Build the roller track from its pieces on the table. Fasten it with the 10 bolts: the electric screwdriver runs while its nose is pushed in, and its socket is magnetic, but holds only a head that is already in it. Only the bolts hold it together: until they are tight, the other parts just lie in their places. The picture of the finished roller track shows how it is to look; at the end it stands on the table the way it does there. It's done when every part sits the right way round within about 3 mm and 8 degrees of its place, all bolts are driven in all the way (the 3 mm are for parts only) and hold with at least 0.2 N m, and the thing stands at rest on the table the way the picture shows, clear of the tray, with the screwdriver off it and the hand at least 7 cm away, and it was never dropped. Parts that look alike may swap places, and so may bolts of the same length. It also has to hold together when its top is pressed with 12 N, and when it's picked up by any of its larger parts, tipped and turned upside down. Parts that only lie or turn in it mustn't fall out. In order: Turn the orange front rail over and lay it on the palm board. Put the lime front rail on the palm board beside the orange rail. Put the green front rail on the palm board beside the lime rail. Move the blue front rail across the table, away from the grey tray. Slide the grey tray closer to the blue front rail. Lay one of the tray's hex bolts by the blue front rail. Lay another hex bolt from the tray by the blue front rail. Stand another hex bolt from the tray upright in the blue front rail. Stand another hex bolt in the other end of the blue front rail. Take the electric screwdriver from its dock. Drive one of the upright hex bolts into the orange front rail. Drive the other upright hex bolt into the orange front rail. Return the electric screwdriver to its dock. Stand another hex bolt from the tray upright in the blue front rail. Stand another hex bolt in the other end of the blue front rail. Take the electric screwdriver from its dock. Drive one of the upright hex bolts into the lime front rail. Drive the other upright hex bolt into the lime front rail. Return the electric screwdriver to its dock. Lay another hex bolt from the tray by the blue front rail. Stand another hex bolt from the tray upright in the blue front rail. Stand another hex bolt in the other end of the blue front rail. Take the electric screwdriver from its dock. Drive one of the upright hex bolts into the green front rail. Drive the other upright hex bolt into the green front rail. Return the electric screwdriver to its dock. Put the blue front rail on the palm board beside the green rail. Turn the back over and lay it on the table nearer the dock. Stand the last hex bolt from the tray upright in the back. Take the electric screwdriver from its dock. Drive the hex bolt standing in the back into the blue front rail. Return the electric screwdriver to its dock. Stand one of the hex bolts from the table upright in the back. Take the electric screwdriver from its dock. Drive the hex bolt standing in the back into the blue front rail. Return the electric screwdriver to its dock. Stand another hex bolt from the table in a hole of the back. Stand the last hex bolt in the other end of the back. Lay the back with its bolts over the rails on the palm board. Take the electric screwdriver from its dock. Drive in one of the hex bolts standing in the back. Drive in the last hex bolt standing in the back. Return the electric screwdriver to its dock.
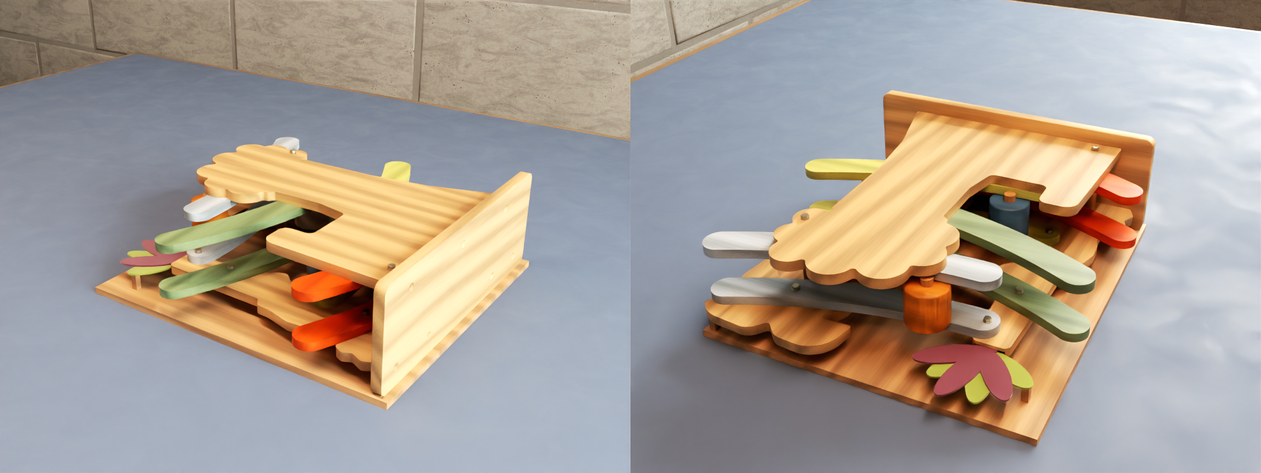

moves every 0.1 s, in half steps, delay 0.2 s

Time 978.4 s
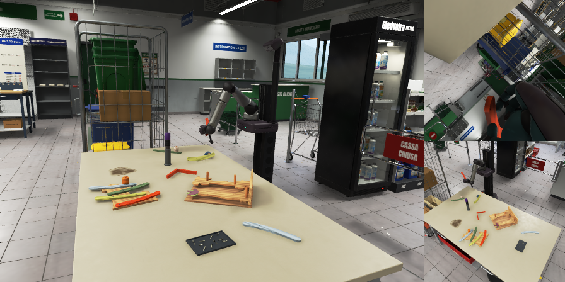C513 R495616869534503594409528532012t517528607i517564608m506545563r490543556l478542551e534522817

R527496441508460477500
R527498441507460476500
R527500444508460474500
R526502445508460477500e534486489
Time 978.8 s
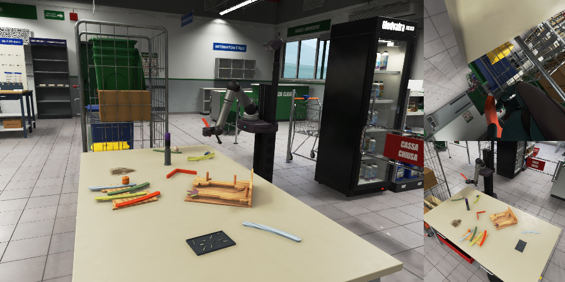C513 R498615858508494600409541509012t517528607i517564608m506545563r490543556l478542551e543519812

R527502448508460477500
R529500449508460477500
R529500449508460477500
R529502449508460477500t501510495
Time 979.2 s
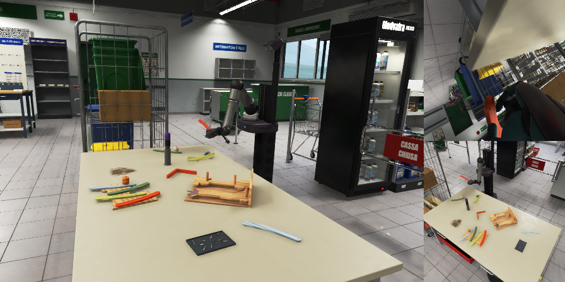C513 R502615848482490598417554490012t517528607i518564608m506545563r490543556l478542551e549516810

R527504448508460477500
R526508450508460477500
R527508451508460477500
R527510451508460477500
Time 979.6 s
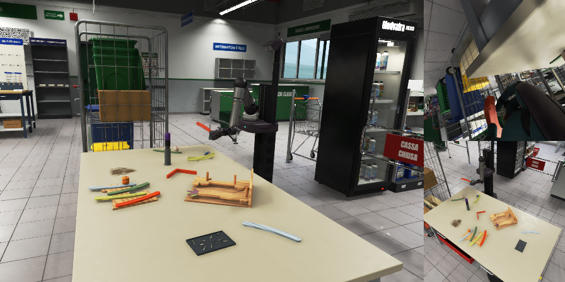C513 R505616838458490590429566475012t517528607i518564608m506545563r490543556l478542551e555513809

R528512454508460477500
R526514457510460478500
R526514460510460478500
R526514460510460478500
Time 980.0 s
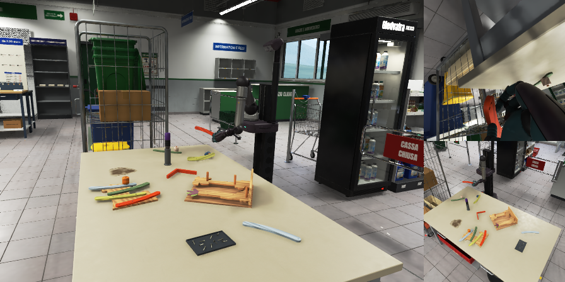C513 R508618830439493579445575464012t517528607i518564608m506545563r490543556l478542551e558511809

R525516462508458477500
R524518463508458477500
R521520468510460478500
R519526467509460479500
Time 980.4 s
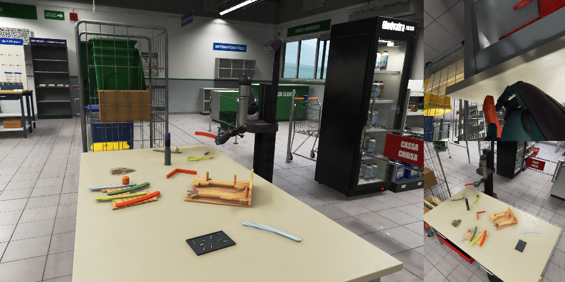C513 R512621821419499559468585458012t517528607i518564608m506545563r490543556l478542551e562509810

R518532473510462481500e491504499
R514536478512466482500
R510538485513472487500
R507538490516480494500
